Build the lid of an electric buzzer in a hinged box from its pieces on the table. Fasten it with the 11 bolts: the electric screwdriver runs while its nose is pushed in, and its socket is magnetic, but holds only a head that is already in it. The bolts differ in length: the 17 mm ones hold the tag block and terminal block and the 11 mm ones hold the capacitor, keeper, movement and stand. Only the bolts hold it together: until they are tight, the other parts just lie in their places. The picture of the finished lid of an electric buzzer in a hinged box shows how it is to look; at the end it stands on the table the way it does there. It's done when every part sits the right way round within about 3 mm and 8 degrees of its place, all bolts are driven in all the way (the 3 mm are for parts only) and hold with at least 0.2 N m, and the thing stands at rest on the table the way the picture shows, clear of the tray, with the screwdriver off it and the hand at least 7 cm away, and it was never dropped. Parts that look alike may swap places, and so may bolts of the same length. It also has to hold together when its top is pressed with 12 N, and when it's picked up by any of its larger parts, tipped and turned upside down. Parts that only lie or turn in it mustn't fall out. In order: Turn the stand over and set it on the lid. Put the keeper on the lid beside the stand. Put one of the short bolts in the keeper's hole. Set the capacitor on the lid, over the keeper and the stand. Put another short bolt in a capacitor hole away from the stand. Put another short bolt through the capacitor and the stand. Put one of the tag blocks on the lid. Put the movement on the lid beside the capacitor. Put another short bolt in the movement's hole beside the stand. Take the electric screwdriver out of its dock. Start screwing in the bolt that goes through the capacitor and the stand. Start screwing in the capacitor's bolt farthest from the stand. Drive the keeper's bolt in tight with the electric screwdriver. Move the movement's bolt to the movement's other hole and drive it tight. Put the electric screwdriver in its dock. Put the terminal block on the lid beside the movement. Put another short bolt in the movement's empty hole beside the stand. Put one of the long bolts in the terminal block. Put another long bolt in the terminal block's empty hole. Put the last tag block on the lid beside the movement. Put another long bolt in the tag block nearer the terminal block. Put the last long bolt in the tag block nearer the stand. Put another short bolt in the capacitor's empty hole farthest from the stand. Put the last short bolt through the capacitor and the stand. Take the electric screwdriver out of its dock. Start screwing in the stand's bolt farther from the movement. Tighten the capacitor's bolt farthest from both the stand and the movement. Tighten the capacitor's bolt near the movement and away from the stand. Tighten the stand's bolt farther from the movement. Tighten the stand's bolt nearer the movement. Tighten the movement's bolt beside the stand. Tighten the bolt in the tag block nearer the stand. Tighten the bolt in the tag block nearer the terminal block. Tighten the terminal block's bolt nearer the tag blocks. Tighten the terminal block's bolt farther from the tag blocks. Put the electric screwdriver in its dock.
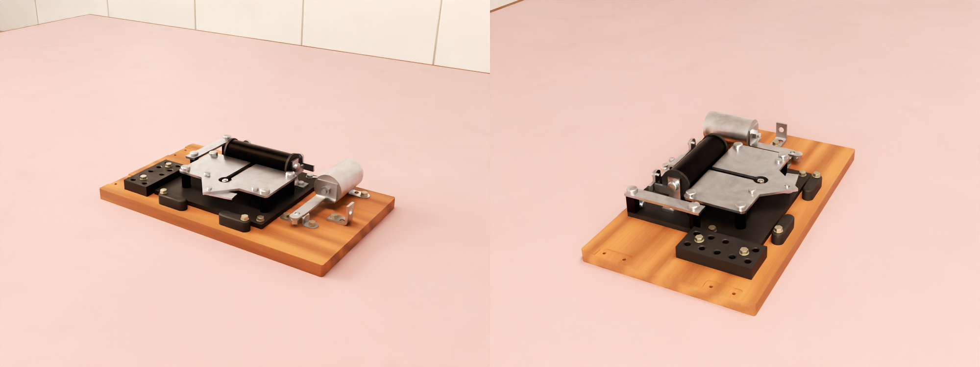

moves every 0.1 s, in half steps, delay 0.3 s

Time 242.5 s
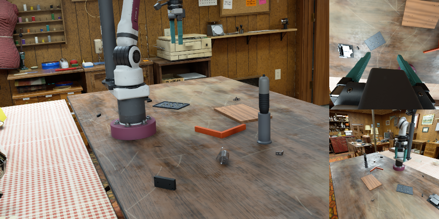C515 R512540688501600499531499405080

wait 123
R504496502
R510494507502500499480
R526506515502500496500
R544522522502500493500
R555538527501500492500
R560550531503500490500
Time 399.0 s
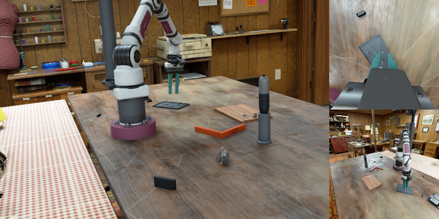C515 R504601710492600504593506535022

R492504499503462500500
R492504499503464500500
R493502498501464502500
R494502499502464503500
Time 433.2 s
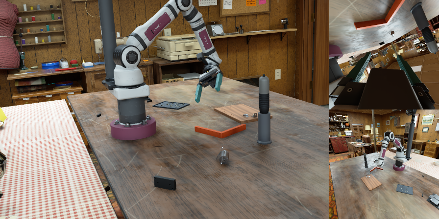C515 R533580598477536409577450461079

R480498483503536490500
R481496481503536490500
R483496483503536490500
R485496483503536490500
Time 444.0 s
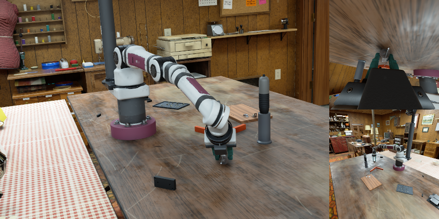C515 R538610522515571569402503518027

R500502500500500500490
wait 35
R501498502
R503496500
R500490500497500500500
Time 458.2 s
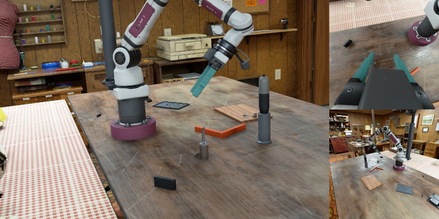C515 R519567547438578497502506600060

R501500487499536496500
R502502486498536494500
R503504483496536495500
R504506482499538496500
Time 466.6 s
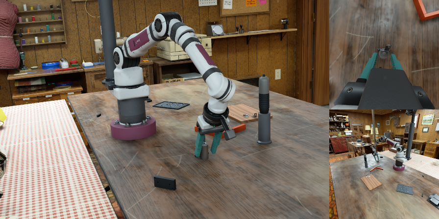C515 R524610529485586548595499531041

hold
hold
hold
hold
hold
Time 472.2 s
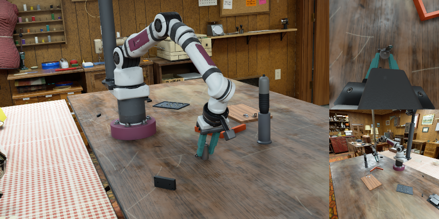C515 R523610529485586548595499531026

R511450519497494492500
R523448538494488485500
R531452552491482477500
R533462555489478476500
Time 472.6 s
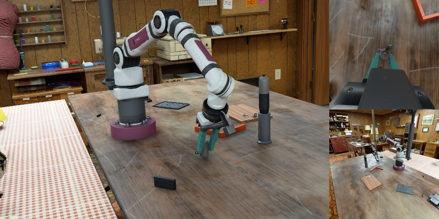C515 R524606530486587547595498532026

R535472554488478474500
R535478551490480473500
R537482550490480473500
R536486548488478474500
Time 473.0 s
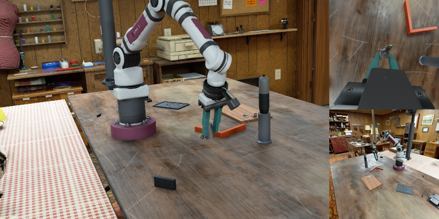C515 R530596539494592539589487544026

R536488548487478472500
R535490551489478471500
R535492551490478473500
R537494550490478473500
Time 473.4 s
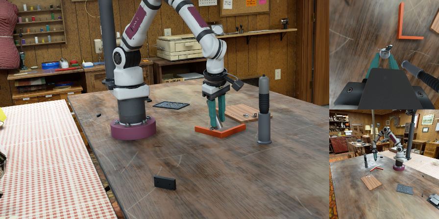C515 R537593549505595531579477557026

R538494552490478473500
R540494550490480473500
R538496549488480474500
R536500546489480476500
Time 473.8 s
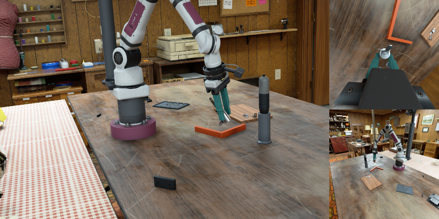C515 R544591560520595524563469571026

R532502544491482477500
R531502539492484479500
R530500537493486480500
R527500537494486482500
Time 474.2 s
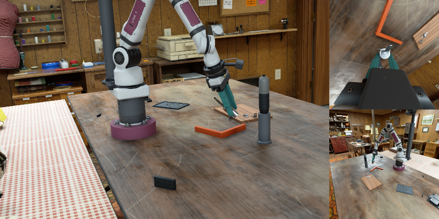C515 R553590571536591519543466584026

R522500533494488485500
R521500532494488485500
R523500531495488486500
R523502531495488486500
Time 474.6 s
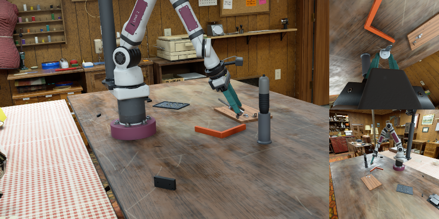C515 R560590580547587518528466590026

R520502530494490485500
R521500532494490485500
R522502533494488485500
R526504535494488485500
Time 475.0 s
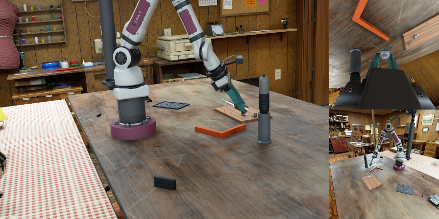C515 R564591587554582518517468593026

R528504541493486483500
R531506549491484482500
R531508556490484480500
R535508564489482476500
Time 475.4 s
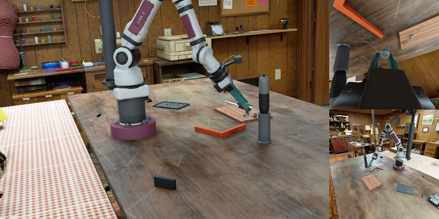C515 R569591594561577519506472596026

R537508570490480473500
R540514575490478473500
R541520576488478474500
R540522578489480476500
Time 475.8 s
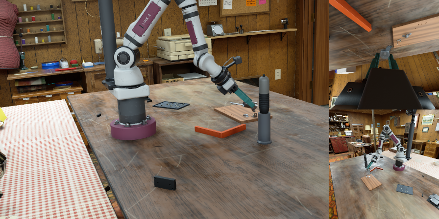C515 R577593606570569521491480598026

R536522573491482477500
R528526561494484482500
R518526544496488488500
R511522524498494494500
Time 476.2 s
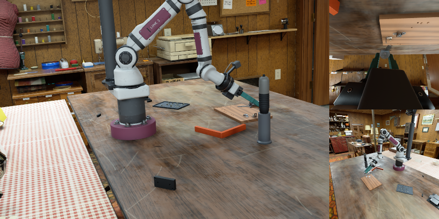C515 R585597622578557526474492596026

R505514511500498497500
R501508504
hold
hold
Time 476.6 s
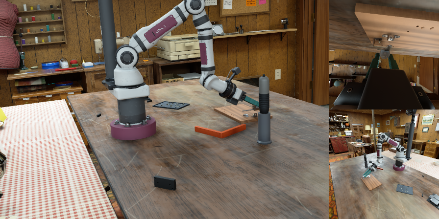C515 R590602631581551530466499594026

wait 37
R500500500
R500504500499500498500
R502508499
R503510500
R501508502502500499500
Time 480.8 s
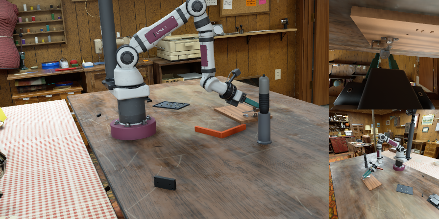C515 R590603632581550530466499594026

R500506500
R500504497
R500504500
R500504500
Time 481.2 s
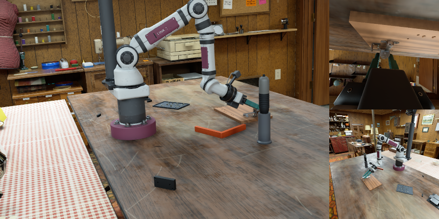C515 R591605632581549530465499594026

hold
hold
hold
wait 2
R500504500498500501515
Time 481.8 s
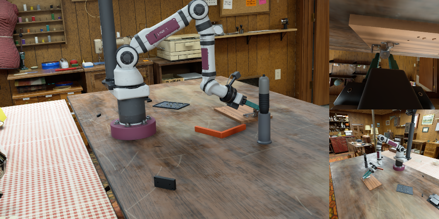C515 R591606632582549531466499594026

R500504500498500501506
hold
hold
hold
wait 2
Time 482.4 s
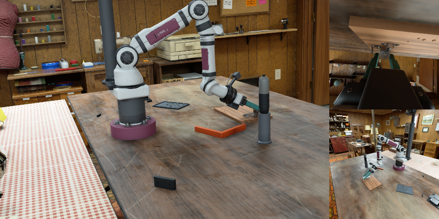C515 R591606632581549530466499594032

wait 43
R500498500
R499496498
R496490498
R490480497
R484472499
R480464520500494497500
R473462547500486497490
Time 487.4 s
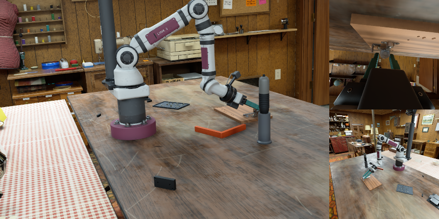C515 R590605632582549530466499594032

R465472573502480496500
R459484590502476496500
R454492593502476496500
R450494591504476495500
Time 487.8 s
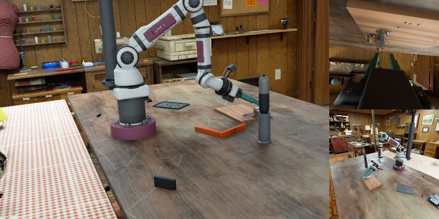C515 R586599634581549533463500593032

R448496591505474496500
R445498587503474498500
R444500583503476498500
R440504581505476496500
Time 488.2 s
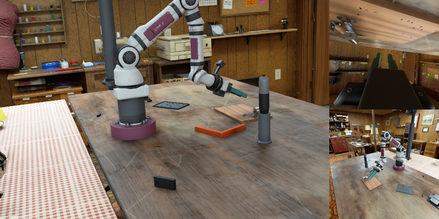C515 R576595655575545547447500585022

R435504577505476496500
R430504574503476498500
R425504567503476498500
R420506564505476496500
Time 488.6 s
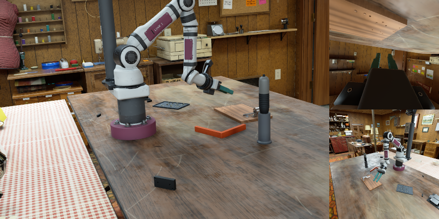C515 R564595673567543561433500574022

R420510564503476498500
R420514564503476498500
R418512560504476499500
R416512552504476499500
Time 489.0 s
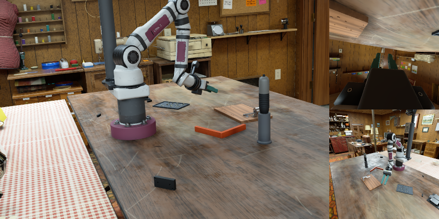C515 R548596688557539572422500562022

R416512544504476499500
R415514540504476499500
R414518528502478499500
R415520520502480499500
